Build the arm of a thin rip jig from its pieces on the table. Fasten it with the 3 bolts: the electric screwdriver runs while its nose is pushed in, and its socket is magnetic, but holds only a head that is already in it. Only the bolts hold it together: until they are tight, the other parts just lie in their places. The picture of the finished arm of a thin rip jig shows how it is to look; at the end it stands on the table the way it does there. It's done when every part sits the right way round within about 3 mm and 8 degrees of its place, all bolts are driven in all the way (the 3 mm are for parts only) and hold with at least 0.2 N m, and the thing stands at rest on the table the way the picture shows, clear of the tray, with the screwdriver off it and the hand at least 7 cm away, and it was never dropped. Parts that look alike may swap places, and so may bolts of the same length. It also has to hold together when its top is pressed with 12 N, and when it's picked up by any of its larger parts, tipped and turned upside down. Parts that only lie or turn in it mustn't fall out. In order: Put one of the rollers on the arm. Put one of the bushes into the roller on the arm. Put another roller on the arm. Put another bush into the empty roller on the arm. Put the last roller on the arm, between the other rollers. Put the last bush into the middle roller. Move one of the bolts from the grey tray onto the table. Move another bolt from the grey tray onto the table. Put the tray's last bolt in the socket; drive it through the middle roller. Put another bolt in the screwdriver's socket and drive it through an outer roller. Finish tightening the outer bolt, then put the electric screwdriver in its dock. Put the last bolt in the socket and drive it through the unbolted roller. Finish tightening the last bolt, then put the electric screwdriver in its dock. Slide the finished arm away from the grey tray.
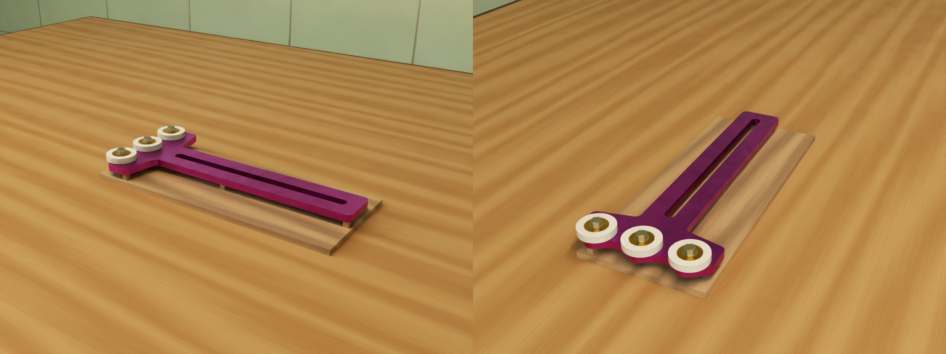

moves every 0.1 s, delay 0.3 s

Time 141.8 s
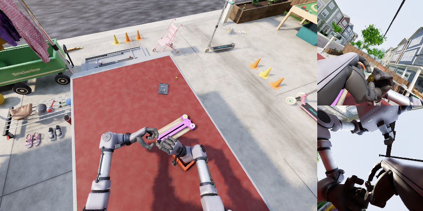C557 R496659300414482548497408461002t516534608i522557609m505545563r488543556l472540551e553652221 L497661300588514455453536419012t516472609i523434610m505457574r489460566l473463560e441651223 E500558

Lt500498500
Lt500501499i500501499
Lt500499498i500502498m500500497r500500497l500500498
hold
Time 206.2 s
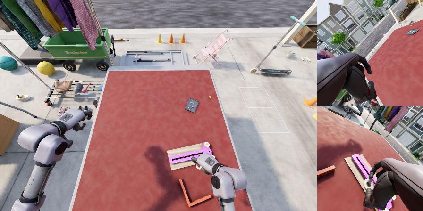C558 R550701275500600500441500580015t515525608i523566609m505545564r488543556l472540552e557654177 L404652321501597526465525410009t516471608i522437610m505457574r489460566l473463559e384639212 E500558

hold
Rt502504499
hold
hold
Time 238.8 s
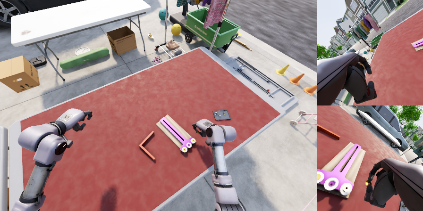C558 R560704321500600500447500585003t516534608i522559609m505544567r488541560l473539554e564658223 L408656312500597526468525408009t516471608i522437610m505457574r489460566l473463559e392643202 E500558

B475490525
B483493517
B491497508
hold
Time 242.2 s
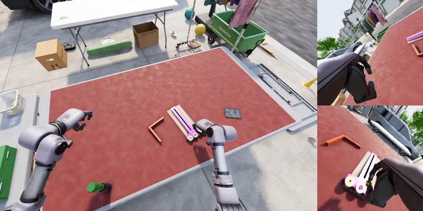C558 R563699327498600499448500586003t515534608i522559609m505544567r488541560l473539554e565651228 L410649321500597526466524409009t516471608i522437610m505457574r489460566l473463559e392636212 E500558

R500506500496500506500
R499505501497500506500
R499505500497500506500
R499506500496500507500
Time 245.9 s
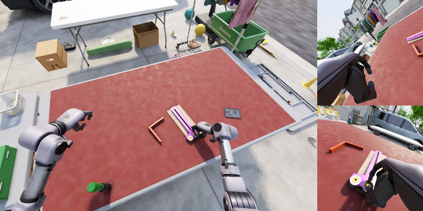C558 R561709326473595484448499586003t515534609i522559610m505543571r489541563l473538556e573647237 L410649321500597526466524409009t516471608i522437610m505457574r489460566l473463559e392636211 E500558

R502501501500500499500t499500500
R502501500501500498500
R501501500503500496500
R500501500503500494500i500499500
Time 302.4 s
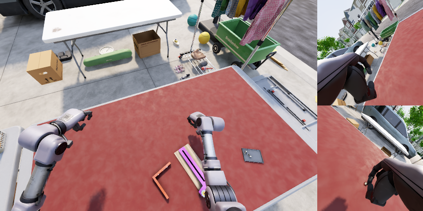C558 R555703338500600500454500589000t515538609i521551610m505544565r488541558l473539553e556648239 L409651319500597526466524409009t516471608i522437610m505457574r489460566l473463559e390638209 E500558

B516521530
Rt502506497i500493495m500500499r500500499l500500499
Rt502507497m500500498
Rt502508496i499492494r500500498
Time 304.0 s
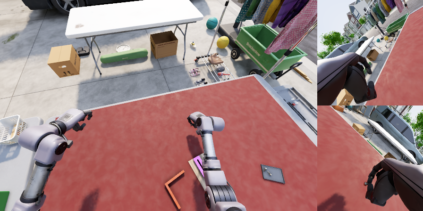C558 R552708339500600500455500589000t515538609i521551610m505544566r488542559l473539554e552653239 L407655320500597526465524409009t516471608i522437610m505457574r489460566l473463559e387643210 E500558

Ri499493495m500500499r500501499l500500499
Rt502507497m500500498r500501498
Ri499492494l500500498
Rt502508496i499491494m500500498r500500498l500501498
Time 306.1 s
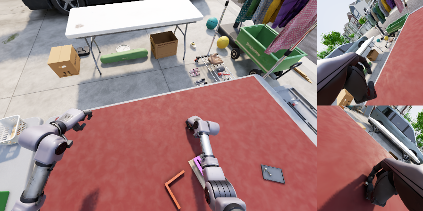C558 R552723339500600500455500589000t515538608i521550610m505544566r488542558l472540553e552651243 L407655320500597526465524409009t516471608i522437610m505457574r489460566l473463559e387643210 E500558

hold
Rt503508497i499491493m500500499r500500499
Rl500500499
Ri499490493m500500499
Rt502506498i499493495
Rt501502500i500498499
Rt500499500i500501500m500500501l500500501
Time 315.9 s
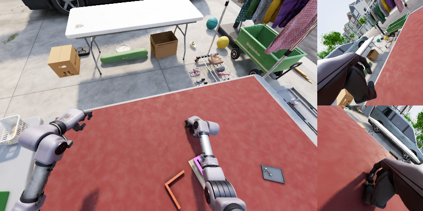C558 R552723339500600500455500589008t515530608i522562610m505544574r489540566l473538559e552651243 L407655320500597526465524409009t516471608i522437610m505457574r489460566l473463559e387643210 E500558

R502489498500504500500t500502499
R503489497500507500500
R504488497500509500500
R505490496500511500500t500501500
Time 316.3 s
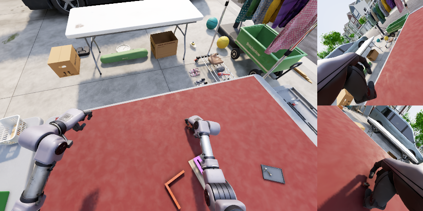C558 R552720339500600501456499590016t515524609i523567610m505544574r489540566l473538559e552652241 L407655320500597526465524409009t516471608i522437610m505457574r489460566l473463559e387643210 E500558

R507492495500514500500t500499500i500499500
R508495493500516500500t500503500i499495500
R508497492500517500500t500504500
R508498493500518500500
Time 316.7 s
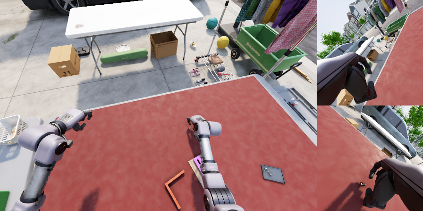C558 R554715337500600501468499595014t515526608i523566610m505544574r489540566l473538559e551654236 L407655320500597526465524409009t516471608i522437610m505457574r489460566l473463559e387643211 E500558

R509498493500518500500t500503500
R509498493500518500500t500502500
R509498493500518499500t500498500i500499500
R509498492499519499500t501502498i500495498m500500499r500500499l500500499
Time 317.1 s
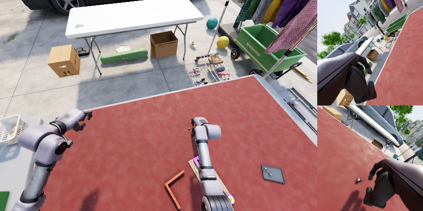C558 R558713334499600501494499600009t515529608i522562610m505544574r489540566l473538559e548656231 L407655320500597526465524409009t516471608i522437610m505457574r489460566l473463559e387643211 E500558

R508498492500519500500t501507497i499492496m500500497r500500497l500500497
R508497493500518500500t500502500i500501500m500500501r500500501l500500501
R509498493500518500500m500500501r500500501
R509498493500518499500m500500502r500500502l500500502
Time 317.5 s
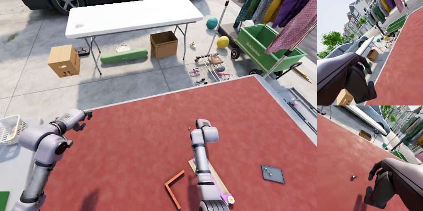C558 R562712331499600500522500598007t516530608i522560609m505544574r489540566l473538559e546657227 L407655320500597526465524409009t516471608i522437610m505457574r489460566l473463559e387643210 E500558

R509498492499519499500i500502501
R508498492500519500500
R508498493500518500500
R509499492500518500500
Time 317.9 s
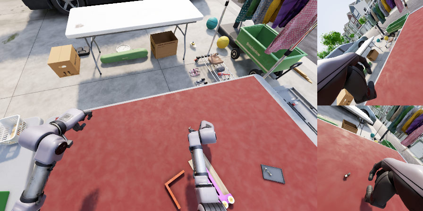C558 R566711327500600501548500588005t516532608i522560609m505544574r489540566l473538560e544658225 L407656320500597526465524409009t516471608i522437610m505457574r489460566l473463559e387643210 E500558

R510498493500519500500
R509497493499518500500
R509497493499518499500
R509498493500518499500
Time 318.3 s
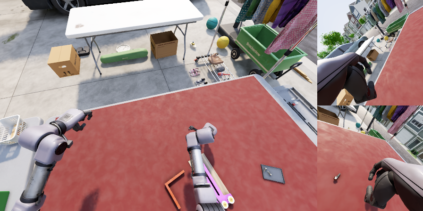C558 R569710324499600501571500570006t516532608i522561609m505544574r489540566l473538560e543657225 L407655320500597526465524409009t516471608i522437610m505457574r489460566l473463559e387643210 E500558

R509498493500518500500
R509497493500518500500
R509497493499519500500
R509498492499519500500
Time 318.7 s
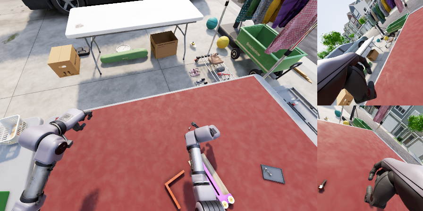C558 R573709321500600501588500547006t516532608i522561609m505544574r489540566l473538560e542657227 L407655320500597526465524409009t516471608i522437610m505457574r489460566l473463559e387643210 E500558

R509497492500518500500
R509497492500518500500
R509498493499518500500
R509498494499518500500
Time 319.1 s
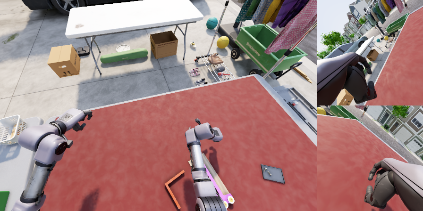C558 R577708317499600501598500521006t516532608i522561609m505544574r489540566l473538560e543656230 L407655320500597526465524409009t516471608i522437610m505457574r489460566l473463559e387643210 E500558

R509497493499518500500
R508497492499518500500
R508497493500518499500
R507498494500516500500
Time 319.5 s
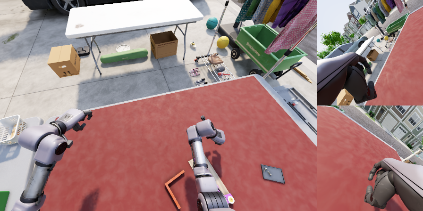C558 R581707314499600501600501493006t516532608i522561609m505544574r489540566l473538560e545655234 L407655320500597526465524409009t516471608i522437610m505457574r489460566l473463559e387643210 E500558

R507498494500514500500
R506499495499511500500
R505499496499509500500
R503499498500507500500
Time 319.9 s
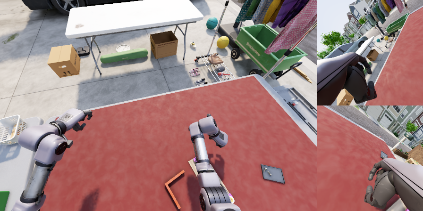C558 R585706311500600501594500467006t516532608i522561609m505544574r489540566l473538560e548653238 L407655320500597526465524409009t516471608i522437610m505457574r489460566l473463559e387643210 E500558

R502499499500504500500
hold
hold
hold
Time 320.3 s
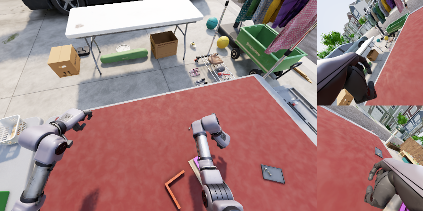C558 R587705309500600500588500453006t516532608i522561609m505544574r489540566l473538560e550652241 L407655320500597526465524409009t516471608i522437610m505457574r489460566l473463559e387643210 E500558

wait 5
B501500498
B505502492
B511505482
B517507472
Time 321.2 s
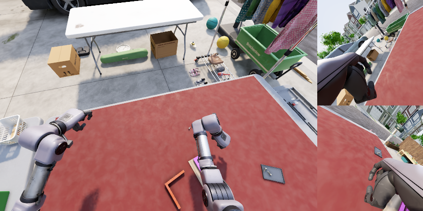C558 R587705309500600500588500452006t516532608i522561609m505544574r489540566l473538560e550652241 L407656320500597526465524409009t516471608i522437610m505457574r489460566l473463559e387643210 E500558

B523509462
B527511455
B532513446
B537514439
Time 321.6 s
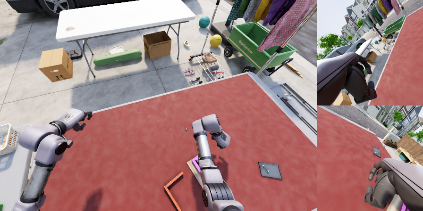C558 R592700308500600500587500452006t516532608i522561609m505544574r489540566l473538560e553646240 L411650321500597526464524410009t516471608i522437610m505457574r489460566l473463559e391637209 E500558

B541515433
B543516429
B545516425
B547516423
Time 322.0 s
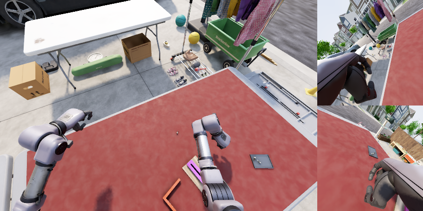C558 R592698310500600500587500451006t516532608i522561609m505544574r489540566l473538560e554645242 L412649324500597526464524410009t516471608i522437610m505457574r489460566l473463559e392636209 E500558

B548517421
B548517422
B548517422
B545516426
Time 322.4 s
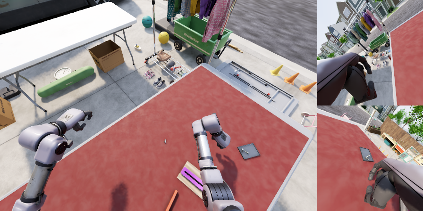C558 R595701312500600500588500452006t516532608i522561609m505544574r489540566l473538560e557648243 L415651324500597526465524410009t516471608i522437610m505457574r489460566l473463559e395638209 E500558

B542516430
B539515435
B537514439
B532512447
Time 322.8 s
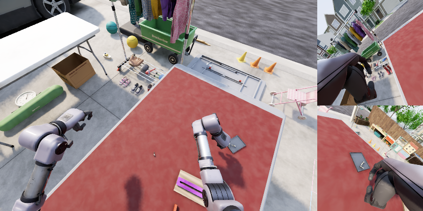C558 R593699310500600500587501451006t516532608i522561609m505544574r489540566l473538560e554646241 L412649325501597526463524410009t516471608i522437610m505457574r489460566l473463559e391636211 E500558

B527511454
B521509464
B516506474
B511504483
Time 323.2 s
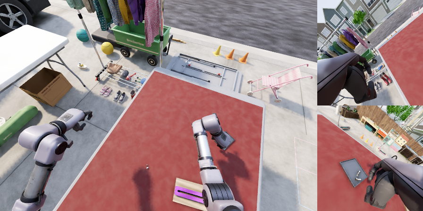C558 R592701308500600500587500451006t516532608i522561609m505544574r489540566l473538560e553648240 L412651322501597526464524410009t516471608i522437610m505457574r489460566l473463559e391639209 E500558

B504502493
hold
hold
hold
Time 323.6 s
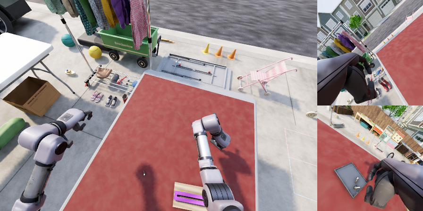C559 R598702310500600500588500453006t516532608i522561609m505544574r489540566l473538560e561649241 L417652319500597526466524409009t516471608i522437610m505457574r489460566l473463559e399640209 E500558

hold
hold
hold
hold
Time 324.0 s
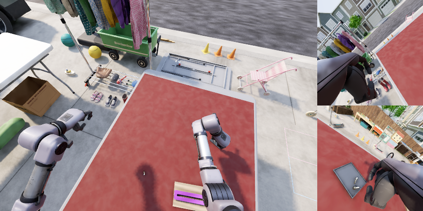C559 R598702310500600500588500453006t516532608i522561609m505544574r489540566l473538560e561649241 L417652319500597526466524409009t516471608i522437610m505457574r489460566l473463559e399639209 E500558

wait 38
R500501500
R501504501
R502509502500499500500
R504516502
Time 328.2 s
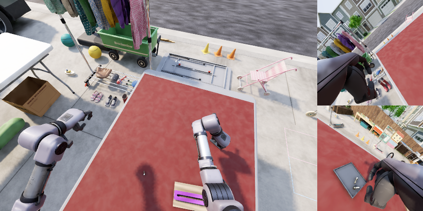C559 R598702309500600500588500453006t516532608i522561609m505544574r489540566l473538560e561649241 L417652319500597526466524409009t516471608i522437610m505457574r489460566l473463559e399639209 E500558

R505522502500499500500
R505523503
R504521503501499500500
R503516501
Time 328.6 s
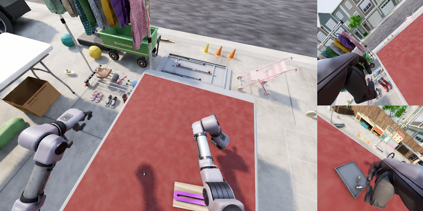C559 R599708310500600500589500454006t516532608i522561609m505544574r489540566l473538560e562648242 L417652319500597526466524409009t516471608i522437610m505457574r489460566l473463559e399639209 E500558

R501510500500499500500
R500506500
R499503501
hold
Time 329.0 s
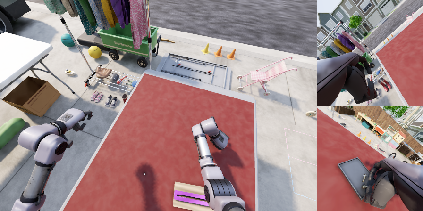C559 R600716311500600500589500455006t516532608i522561609m505544574r489540566l473538560e563647244 L417652318500597526466524409009t516471608i522437610m505457574r489460566l473463559e399640209 E500558

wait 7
R500501500
hold
R500502500
R500503500
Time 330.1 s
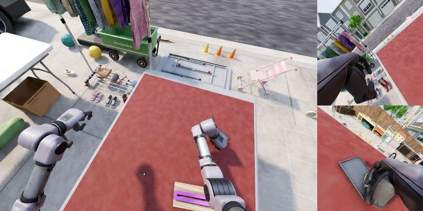C559 R600717311500600500590500456006t516532608i522561609m505544574r489540566l473538560e563647245 L417652319500597526466524409009t516471608i522437610m505457574r489460566l473463559e399639209 E500558

R500504500
R500504500
R500504500
R500500500
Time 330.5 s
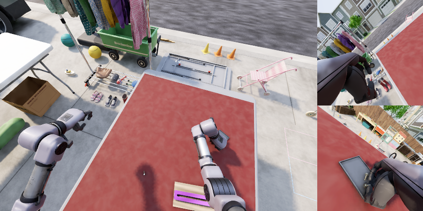C559 R600718311500600500590500456006t516532608i522561609m505544574r489540566l473538560e563646245 L417652319500597526466524409009t516471608i522437610m505457574r489460566l473463559e399639209 E500558

R500499499t500499501
hold
hold
hold
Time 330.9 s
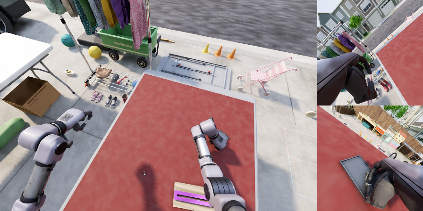C559 R600719311500600500590500456005t515532608i522561609m505544574r489540566l473538560e563646245 L417652319500597526466524409009t516471608i522437610m505457574r489460566l473463559e399640209 E500558

hold
hold
hold
hold
Rt500501501
hold
hold
Rt501500500
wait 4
R501502500
Rt500502500i500497500
R501502500t500504500i500495500
Rt500504500
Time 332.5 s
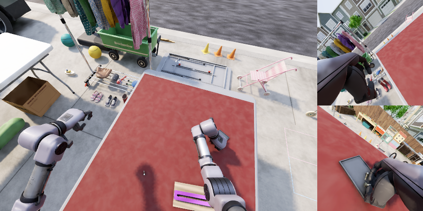C559 R600718311500600500590500456005t516532608i522561609m505544574r489540566l473538560e563646245 L417652319500597526466524409009t516471608i522437610m505457574r489460566l473463559e399639209 E500558

Rt500503500i500495500
Rt500503500i500495500
Rt500503500i500495500
Rt500503500i500496500
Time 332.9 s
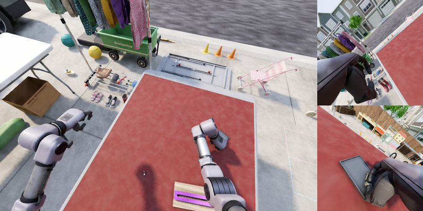C559 R601719311500600500590500456000t516535608i522557610m505544574r489540566l473538560e563646246 L417652319500597526466524409009t516471608i522437610m505457574r489460566l473463559e399639209 E500558

Rt500500499i500499499
Rt501503498i500497497m500500498r500500498l500500498
Rm500500497r500500497
Rt501504498i500496498m500500497r500500497l500500497
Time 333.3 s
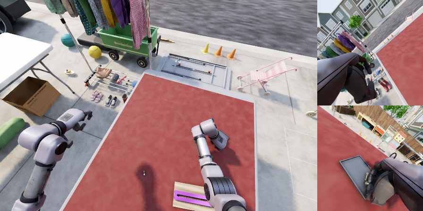C559 R601719311500600500590500456000t516538609i521552610m505544574r489540566l473538560e563646246 L417652319500597526466524409009t516471608i522437610m505457574r489460566l473463559e399639209 E500558

Ri500495497m500500497r500500497
Rm500500497r500500497l500500498
Rm500500497r500500497l500500498
Rm500500497r500500497l500500498
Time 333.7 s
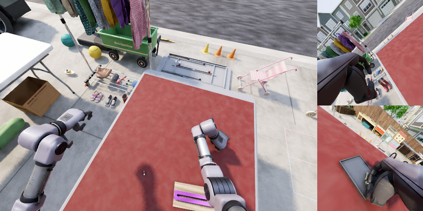C559 R601719311500600500590500456000t516538608i521552609m505544572r489540563l473538558e563646246 L417652319500597526466524409009t516471608i522437610m505457574r489460566l473463559e399639209 E500558

Rm500500497r500501497l500500498
Rm500500497r500501497l500501498
Rm500500497l500501498
Rm500500497r500501498l500501498
